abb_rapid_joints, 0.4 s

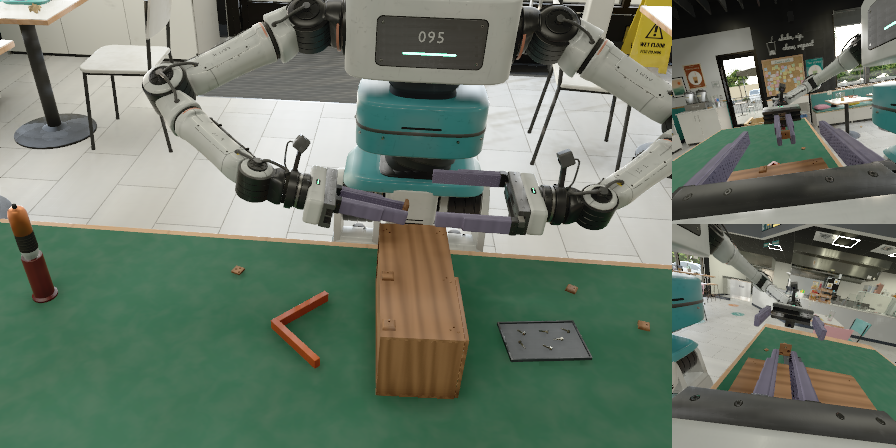R joints 55 60 -77 108 -29 43 -96, 385 -39 225, -6 97 -22, 100 7 4, 19. L joints 48 59 -73 109 -12 42 -108, 384 30 262, 0 -100 0, -100 0 0, 128. Torso joints 382. Base. Camera 1275 -68 813, -82 -8 -57, -10 99 1
T_ROB_R: MoveAbsJ [54.5,59.7,-77.3,108.5,-28.7,43.1,-96.3], vmax, fine, tool0;
T_ROB_R: g_MoveTo 19.5;
T_ROB_L: MoveAbsJ [47.6,59.5,-73.2,109.4,-12.5,41.9,-108.3], vmax, fine, tool0;
T_ROB_L: g_MoveTo 128.0;
Set_torso [382.5];
Set_base [0.0,0.0,0.0];

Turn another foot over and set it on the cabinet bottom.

T_ROB_R: MoveAbsJ [43.6,55.0,-70.9,107.4,-18.9,40.2,-106.4], vmax, fine, tool0;
T_ROB_R: g_MoveTo 10.1;
T_ROB_L: MoveAbsJ [47.7,59.5,-73.2,109.4,-12.5,41.9,-108.3], vmax, fine, tool0;
Set_base [-0.2,0.0,0.0];
